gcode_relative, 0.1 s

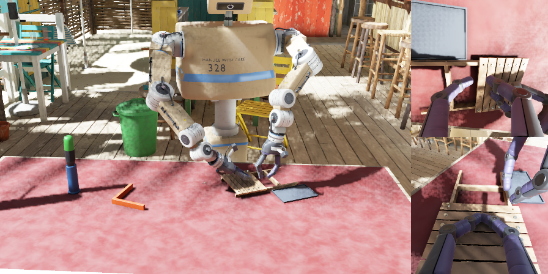R 393 1 41, -15 80 -58, 98 18 -1, 0, tips 0 -3 145, 0 7 146. L 440 59 66, -3 -19 -98, 28 -94 17, 22, tips 0 19 146, 0 -19 146. Base. Camera 1882 -447 828, -91 17 -37, 18 98 0

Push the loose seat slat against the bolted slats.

T1 G91 G1 X-0.5 Y0.4 Z-1.3
T2 G91 G1 X0.0 Y0.0 Z0.0 A0.0 B0.0 C0.0 S22.5
